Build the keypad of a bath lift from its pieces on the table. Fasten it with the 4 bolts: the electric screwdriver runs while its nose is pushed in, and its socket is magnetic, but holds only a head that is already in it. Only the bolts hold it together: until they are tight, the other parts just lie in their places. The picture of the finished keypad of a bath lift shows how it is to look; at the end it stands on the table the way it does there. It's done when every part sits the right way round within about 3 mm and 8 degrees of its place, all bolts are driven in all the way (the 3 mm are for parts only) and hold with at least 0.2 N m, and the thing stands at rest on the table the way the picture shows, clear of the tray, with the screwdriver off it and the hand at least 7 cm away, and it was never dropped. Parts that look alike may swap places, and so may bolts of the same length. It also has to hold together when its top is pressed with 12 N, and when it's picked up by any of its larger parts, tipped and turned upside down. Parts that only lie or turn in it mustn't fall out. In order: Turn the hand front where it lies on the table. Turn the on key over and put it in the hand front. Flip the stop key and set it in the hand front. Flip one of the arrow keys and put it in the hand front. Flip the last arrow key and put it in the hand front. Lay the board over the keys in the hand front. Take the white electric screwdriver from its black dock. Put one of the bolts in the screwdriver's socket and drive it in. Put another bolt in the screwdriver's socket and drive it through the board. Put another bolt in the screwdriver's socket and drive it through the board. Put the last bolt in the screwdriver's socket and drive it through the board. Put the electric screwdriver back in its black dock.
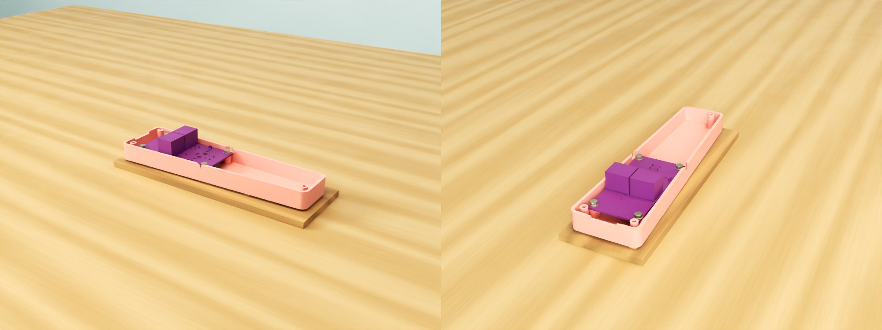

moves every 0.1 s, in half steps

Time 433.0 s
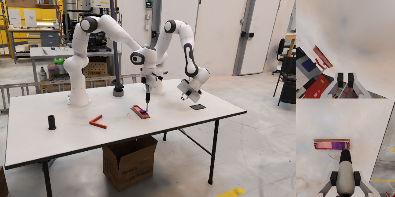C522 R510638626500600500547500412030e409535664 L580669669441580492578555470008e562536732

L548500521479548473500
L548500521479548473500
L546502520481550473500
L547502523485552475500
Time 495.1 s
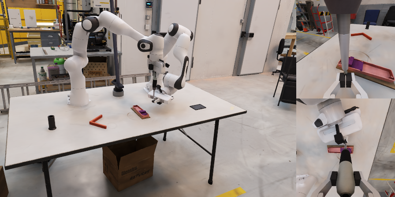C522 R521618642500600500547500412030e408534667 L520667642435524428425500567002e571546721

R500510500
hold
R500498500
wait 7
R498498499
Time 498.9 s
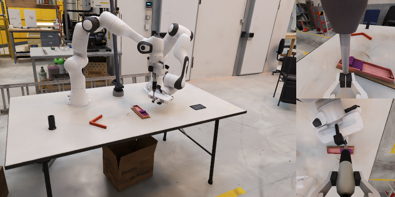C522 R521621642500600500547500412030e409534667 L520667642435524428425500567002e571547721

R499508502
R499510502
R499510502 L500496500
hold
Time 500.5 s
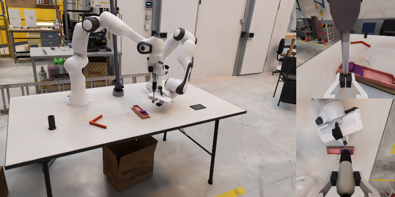C522 R521621642501600501547500412030e409534667 L520667642433506426426500567002e581556720

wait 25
L502500501500500500516
hold
hold
hold
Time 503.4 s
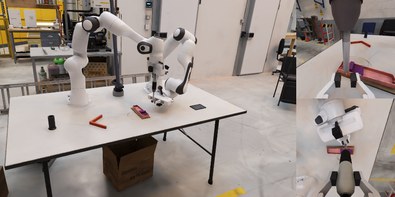C522 R521622642500600500547500412030e409534667 L521667642433506426426500567018e581555720

hold
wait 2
R500488500 L508500510
R500476500 L521500524500500500493
R481472496 L540502535498502492500
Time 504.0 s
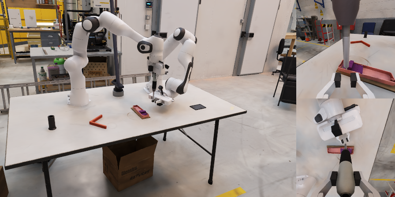C522 R521620643500600500547500412030e408534667 L522667644433506426426500567018e581555722

R452484490 L554502543496508484500
R425496486 L563500539491514467500
R410506484 L567502532488518453500
R411516482 L565502524486522445500
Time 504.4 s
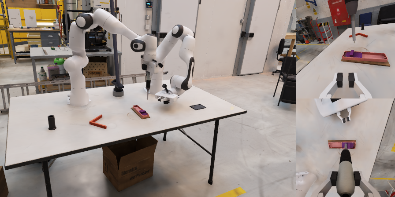C522 R507618640501600500547500412030e397529669 L535667652430517431434520572011e577547728

R418528482 L566502522487524444500
R440542488 L565502520487524444500
R465552493 L563504519487524444500
R485556498 L563504519487524444500
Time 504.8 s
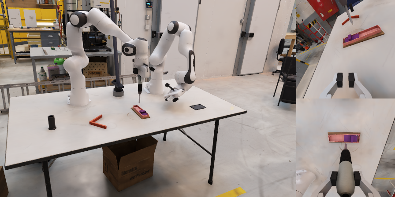C522 R494627637501600500547500412030e390527669 L548668657430539440461549578011e568539732

R497552501 L565502520487526444500
R502542501 L567500521486528445500
R499530502 L569502520488530446500
R499516502 L571502521489534447500
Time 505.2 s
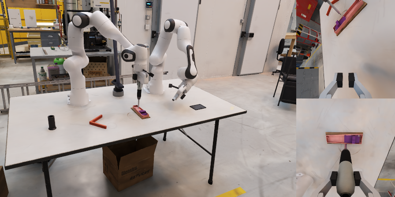C522 R493636637500600500547500412030e394528668 L562668661438559448499565576011e561535735

L569502520490538450500
L569502520493540452500
L568502519494542455500
L568502519496544456500
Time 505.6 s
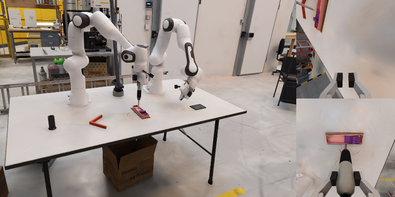C522 R494637637500600500547500412030e394528668 L576668666449576461543563565011e559534736

L568504519498546457500
L566504518498548460500
L566502518502548462500
L566502518503548463500
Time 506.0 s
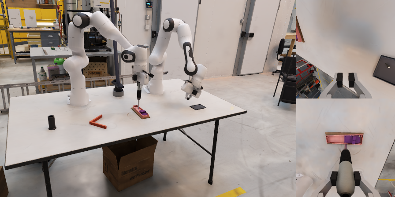C522 R494637637500600500547500412030e394528668 L590669670461589475578546543011e559534737

L569500517503550463500
L569502520505550464500
L568504522505550464500
L569510520507550465500
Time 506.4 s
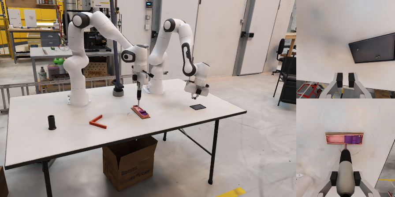C522 R494637637500600500547500412030e394528668 L604669675479597489597522512011e560534736

L570518518506548466500
L565528515506542474500
L556536515507534481500
L542534511505524487500
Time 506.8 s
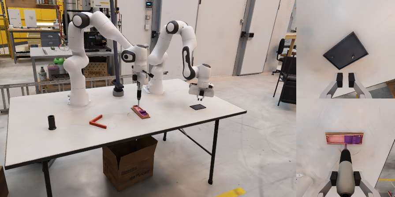C522 R494637637500600500547500412030e394528668 L618674679496600497598503482011e566538733

L528528507505514491500
L516516505503508495500
L506508501
hold
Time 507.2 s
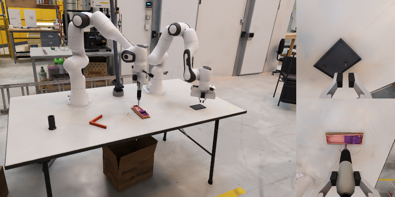C522 R494637637500600500547500412030e394528668 L622678680500600500597500474011e569540731

hold
hold
hold
hold
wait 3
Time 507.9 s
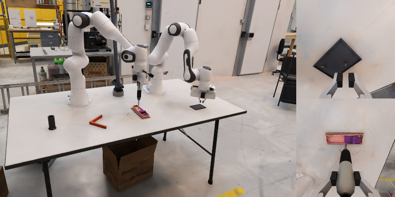C522 R494637637500600500547500412030e394528668 L622678680500600500597500475011e569540731

hold
hold
hold
hold
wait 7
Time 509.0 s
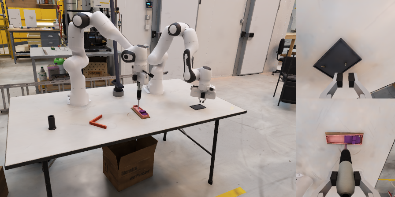C522 R494637637500600500547500412030e394528668 L622678680500600500597500475011e569540731

hold
hold
hold
hold
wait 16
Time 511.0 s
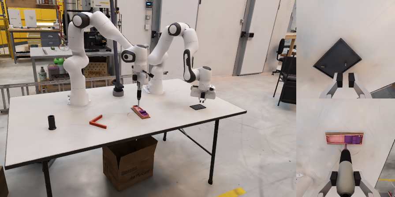C522 R494637637500600500547500412030e394528668 L622678680500600500597500475011e569540731

hold
hold
hold
hold
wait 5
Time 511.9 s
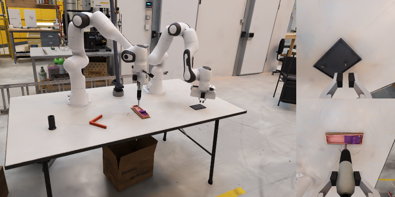C522 R494637637500600500547500412030e394528668 L622678680500600500597500475011e569540731

hold
hold
hold
hold
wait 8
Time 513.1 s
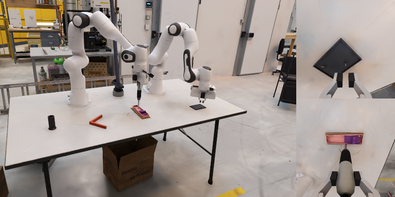C522 R494637637500600500547500412030e394528668 L622678680500600500597500475011e569540731

hold
hold
hold
hold
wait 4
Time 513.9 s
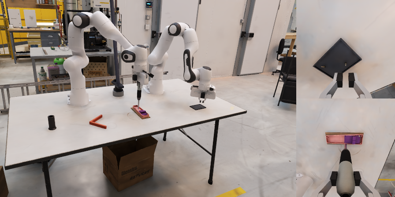C522 R494637637500600500547500412030e394528668 L622678680500600500597500475011e569540731

hold
hold
hold
hold
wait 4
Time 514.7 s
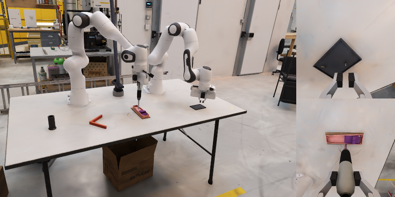C522 R494637637500600500547500412030e394528668 L622678680500600500597500475011e569540731

hold
hold
hold
hold
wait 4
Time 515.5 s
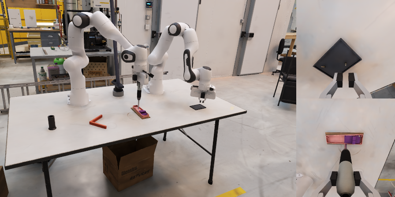C522 R494637637500600500547500412030e394528668 L622678680500600500597500475011e569540731

hold
hold
hold
hold
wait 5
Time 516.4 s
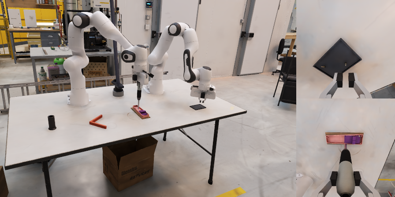C522 R494637637500600500547500412030e394528668 L622678680500600500597500475011e569540731

hold
hold
hold
hold
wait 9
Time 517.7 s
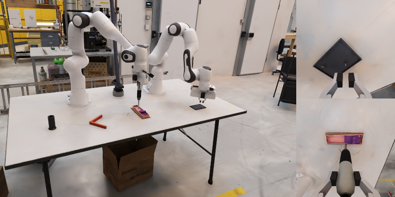C522 R494637637500600500547500412030e394528668 L622678680500600500597500475011e569540731

hold
hold
hold
hold
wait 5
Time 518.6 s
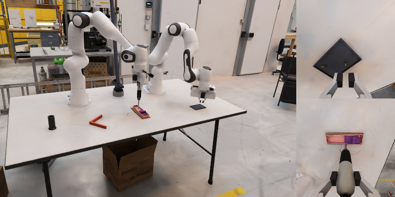C522 R494637637500600500547500412030e394528668 L622678680500600500597500475011e569540731

hold
hold
hold
hold
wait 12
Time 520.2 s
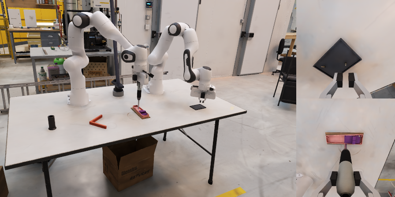C522 R494637637500600500547500412030e394528668 L622678680500600500597500475011e569540731

hold
hold
hold
hold
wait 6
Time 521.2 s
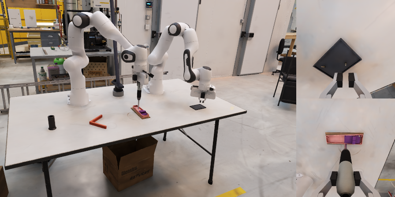C522 R494637637500600500547500412030e394528668 L622678680500600500597500475011e569540731

hold
hold
hold
hold
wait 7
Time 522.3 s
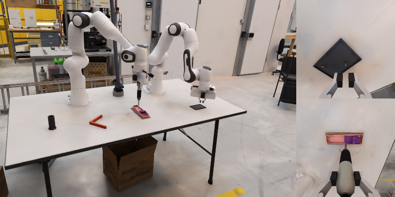C522 R494637637500600500547500412030e394528668 L622678680500600500597500475011e569540731

hold
hold
hold
hold
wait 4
